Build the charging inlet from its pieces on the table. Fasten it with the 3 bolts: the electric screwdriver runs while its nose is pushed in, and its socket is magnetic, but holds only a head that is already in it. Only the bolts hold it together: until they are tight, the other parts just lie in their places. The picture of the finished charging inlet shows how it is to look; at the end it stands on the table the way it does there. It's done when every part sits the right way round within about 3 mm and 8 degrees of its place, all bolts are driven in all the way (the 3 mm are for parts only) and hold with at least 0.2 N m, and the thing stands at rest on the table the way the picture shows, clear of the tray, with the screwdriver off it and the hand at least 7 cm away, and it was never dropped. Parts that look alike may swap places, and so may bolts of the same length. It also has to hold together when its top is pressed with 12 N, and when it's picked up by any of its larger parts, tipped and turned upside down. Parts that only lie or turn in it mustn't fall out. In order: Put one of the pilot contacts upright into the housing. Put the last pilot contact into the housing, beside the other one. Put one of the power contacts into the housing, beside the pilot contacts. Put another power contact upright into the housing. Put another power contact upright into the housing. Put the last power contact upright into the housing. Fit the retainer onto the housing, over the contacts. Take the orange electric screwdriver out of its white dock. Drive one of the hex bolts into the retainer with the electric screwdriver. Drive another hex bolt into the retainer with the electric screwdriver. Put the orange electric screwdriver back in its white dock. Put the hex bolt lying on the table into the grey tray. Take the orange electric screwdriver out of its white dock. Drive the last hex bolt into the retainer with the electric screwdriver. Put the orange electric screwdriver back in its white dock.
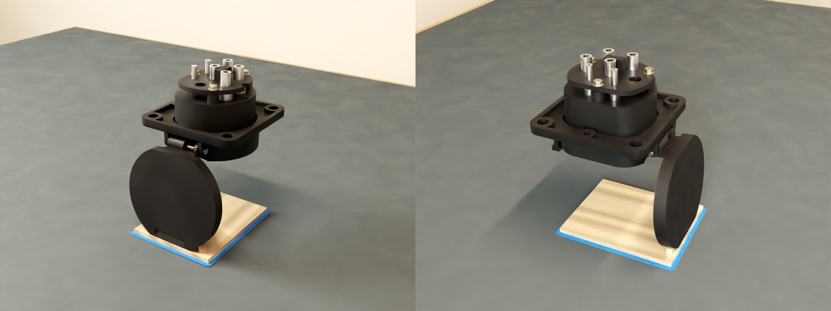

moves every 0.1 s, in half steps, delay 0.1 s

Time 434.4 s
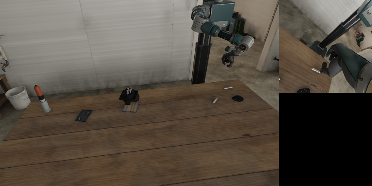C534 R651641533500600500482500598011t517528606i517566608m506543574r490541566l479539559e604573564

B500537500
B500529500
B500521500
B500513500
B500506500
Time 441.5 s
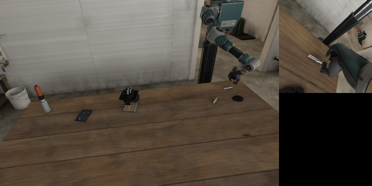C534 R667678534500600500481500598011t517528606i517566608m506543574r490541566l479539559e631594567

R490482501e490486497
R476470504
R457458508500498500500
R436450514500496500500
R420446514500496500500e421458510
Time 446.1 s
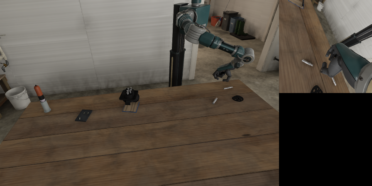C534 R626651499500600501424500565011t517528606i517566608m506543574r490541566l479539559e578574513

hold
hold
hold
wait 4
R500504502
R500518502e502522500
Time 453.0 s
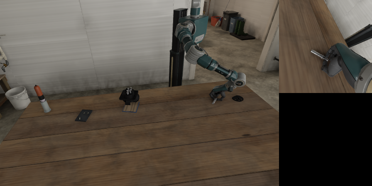C534 R626692500500600500423500564001t517535606i518560607m506543574r490541566l479539559e582608514

Ri501493497m500500497r500500497l501500497
Rm500500497r500500497
Rm500500497l501501498
Rm500500497r500500497l500500498
Rt501506498m500500497l500500498
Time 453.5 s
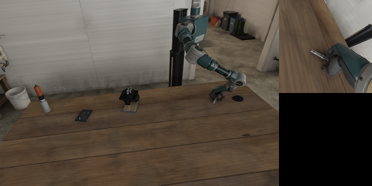C534 R626692500500600500423500564000t518537605i519557606m506543569r490541561l479540556e582608514

R500498502t500504499i500496499m500500497r500501497l500500498
R500492504t500503499i500497500m500500497l500501498
R498486504t500502499i500498500r500501497l500501498
R496478502m500501498r500501498
R496474500t500501500m500501499r500501499l500501499
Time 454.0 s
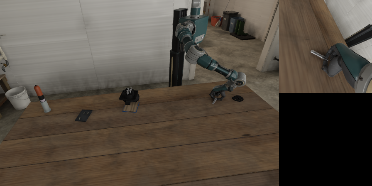C534 R625690500500600500423500564000t518537605i518558607m506543564r490541557l478541552e580607514

R496474498i500498499m500501501r500501501l500501500
R494474495m500500502l500500501
R493476493m500500502r500500502l501499502
R492480495m500500502
R494484497m500500502
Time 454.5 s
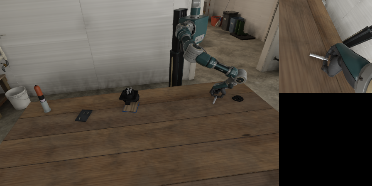C534 R624684498500600500423500564000t517536606i518558607m506544566r490542559l479541553e577604514

R498490498r500499501l500500501
R500494500
Rm500500501
Rr500500501
hold
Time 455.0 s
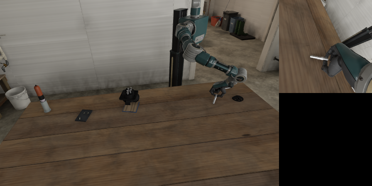C534 R623682497500600500423500564000t517536606i518558607m506544568r490541560l478540554e577603513

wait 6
Rm500500501
hold
hold
hold
hold
hold
Rt501502499
hold
hold
hold
hold
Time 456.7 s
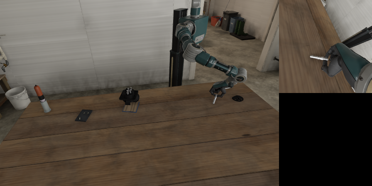C534 R623682497500600500423500564000t518536606i518558607m506544568r490541561l478540554e577603513

hold
hold
hold
Rt500502499
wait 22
R500494502502500498500t501504498i501496498
R498488502504500496500t501506497i501495497m500500498r500501498l500500499
R498478502509500493500m500500497l500501498
R502464504515500487500i501495498r500501497
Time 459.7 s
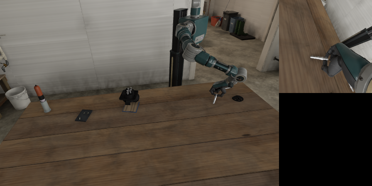C534 R623680497503600504423500564000t518537606i519557607m506544567r490542559l478541554e576603513

R508456505520502482500m500500497r500501497l500501498
R513454507518504478500
R519454514510508481500m500501498e480482500
R526452519499514486500
R532448521489518493500m500501499l500500499
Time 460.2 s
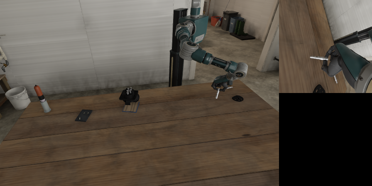C534 R628668500520597513428505569000t518537605i519557607m506545563r490543556l478542551e570598513

R532446521482520500500
R530442519482522502500
R529442515486522499500t500505498
R525444513491518493500e490476501
R519446510497516486500i501495497
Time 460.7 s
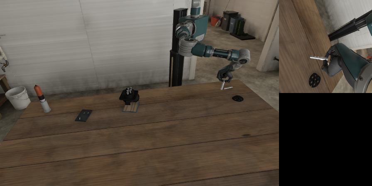C534 R636653503523597496442517579000t518537606i519557607m506545563r490543556l478542551e568592513

R515448510502512476500
R509452509505510472500t501505498
R509450511505508470500
R509450511505508470500
R509450511503506470500
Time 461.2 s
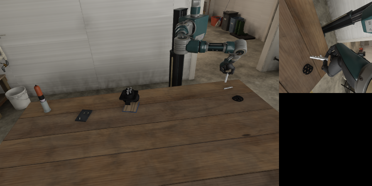C534 R640640505545589496455526585000t518537606i519557607m506545563r490543556l478542551e557590515

R509452511503506470500
R509454511503506470500
R509456513501506470500
R513454515497508472500
R517450516495510473500e469490513
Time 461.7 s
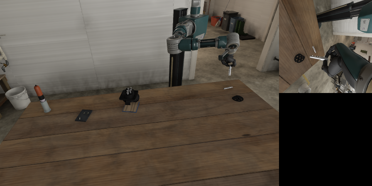C534 R643627508567574493469536588000t518537606i519557607m506545563r490543556l478542551e547590518

R522446520492510477500
R524446524490512479500
R524448524490512481500
R522452520490512483500
R518460518491508487500
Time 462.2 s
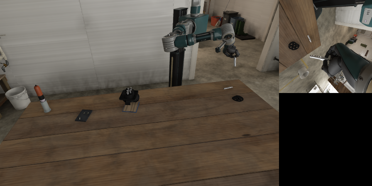C534 R650613512578560480486548587000t518537606i519557607m506545563r490543556l478542551e542588520

R513474513495506491500
R507484509
R504492504498502498500
hold
hold
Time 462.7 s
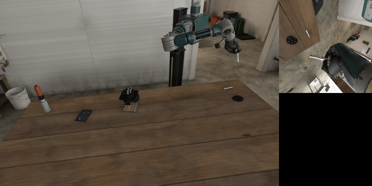C534 R652609513579556476491551586000t518537606i519557607m506545563r490543556l478542551e542587520

hold
hold
B499498498
B497494494
B495488489
B493481485
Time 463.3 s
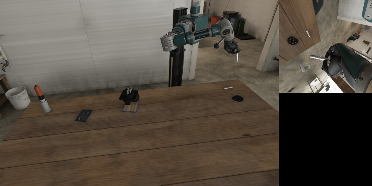C534 R648609512579556474492551586000t518537606i519557607m506545563r490543556l478542551e537587521

B491475480
Rt501505498 B489471475
B486467471
B484463468
B483459465
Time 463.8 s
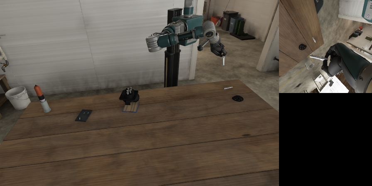C534 R619609502576556467500551586000t518537606i519557607m506545563r490543556l478542551e510587522

B482455462
B480453460
B479451458
B479449456
B478448455
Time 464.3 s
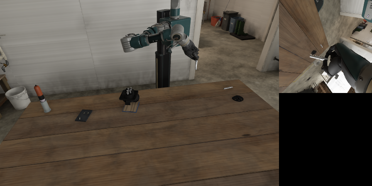C534 R572609493571556456513551585000t518537606i519557607m506545563r490543556l478542551e468587529

B478448455
B478448455
B479449456
B479451458
B480453460
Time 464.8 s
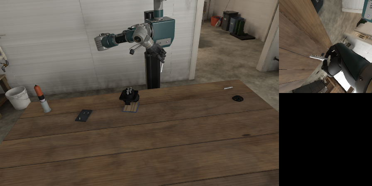C534 R521609491562556445527551582000t518537606i519557607m506545563r490543556l478542551e424587543

B481456462
B483459464
B485463468
B487467472
Ri500495498 B489471476
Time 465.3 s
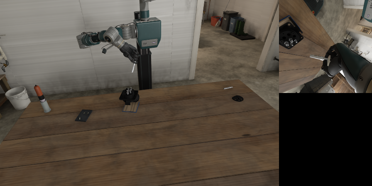C534 R481609496555556438537551578000t518537606i519557607m506545563r490543556l478542551e392587559

B491476479
B493482484
B495487489
B497493494
hold
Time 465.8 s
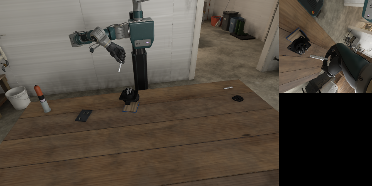C534 R465609499552556435541551576000t518537606i518557607m506545563r490543556l478542551e379587567

hold
hold
hold
hold
hold
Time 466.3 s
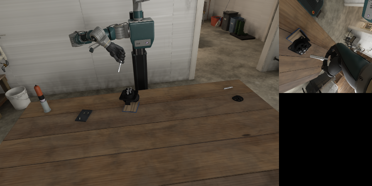C534 R465609499552556435541551576000t518537606i518557607m506545563r490543556l478542551e379587568

hold
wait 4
R502504502
R502518502e500520502
R502536502e500540502
R502548502e500554502
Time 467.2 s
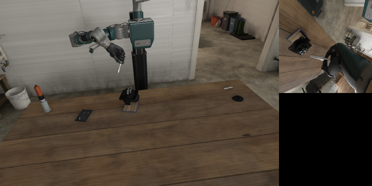C534 R465612499552556435541551576000t518537606i518557607m506545563r490543556l478542551e379591568

R502554502e500558502
R502558504e500562502
R502556502e500560502
R502548502e500550502
R504534502e500536502
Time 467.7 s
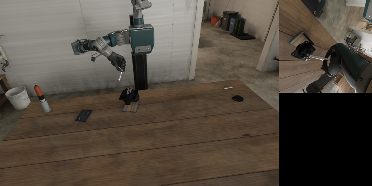C534 R465627499552556435541551576000t518537606i518557607m506545563r490543556l478542551e379606568

R504518504
hold
hold
hold
hold
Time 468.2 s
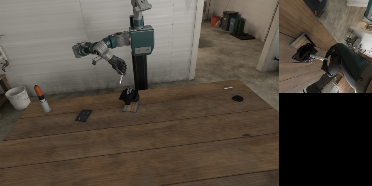C534 R465630499552556435541551576000t518537606i518557607m506545563r490543556l478542551e379608568

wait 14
Ri501495497
hold
R502500500
R511502489498498498500
R521508474496496496500
R530512461497496494500
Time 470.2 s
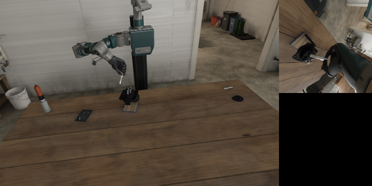C534 R466631498553555435541551576000t518537606i519557607m506545563r490543556l478542551e380609565

R533516455497496494500
R525522468496496496500
R516528483496498498500
R506530497
R502530502
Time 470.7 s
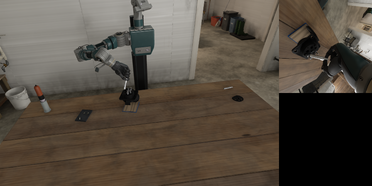C534 R472637489557551435541551576000t518537606i519557607m506545563r490543556l478542551e384613560

R500522504
R500514504
R502506502500500500500
R502504502502500498500
R504502504506500497500
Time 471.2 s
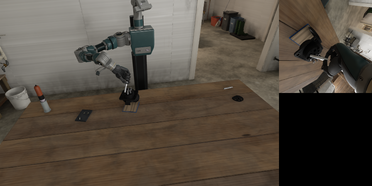C534 R472642489557550435541551576000t518537606i519557607m506545563r490543556l478542551e384614561

R504502504511500495500
R502500502515500493500
R500498500517500492500
R498494496517500490500e507500491
R497494494519500488500
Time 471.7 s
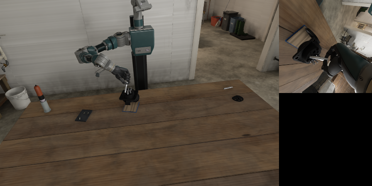C534 R472642489560554442544539581000t518537606i519557607m506545563r490543556l478542551e385615559

R495492491521500488500
R495494489523500488500i501495498
R497494490523500488500
R497496490523500488500
R497498492521500488500
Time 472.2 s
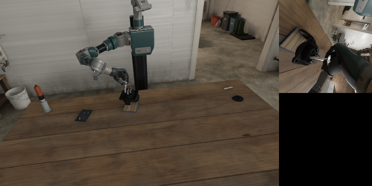C534 R470641487567558453547516587000t518537606i519557607m506545563r490543556l478542551e389617555

R497498494517500490500
R498500496513500493500
R500502498509500495500
R500502498506500497500
R500502500506500499500
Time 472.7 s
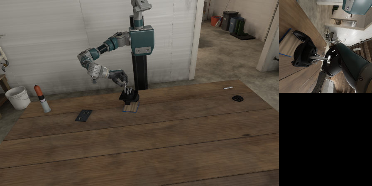C534 R470641485571558461547501588000t518537606i519557607m506545563r490543556l478542551e392619553

R502500500
hold
hold
hold
hold
R502500502500500498500i501495497
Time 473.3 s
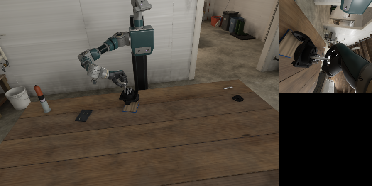C534 R470641485571559462547499588000t518537606i519557607m506545563r490543556l478542551e392619552

R500500500504500496500
R498502498509500495500
R496502496511500493500
R497504494509500495500
R498504496509500495500e509500493
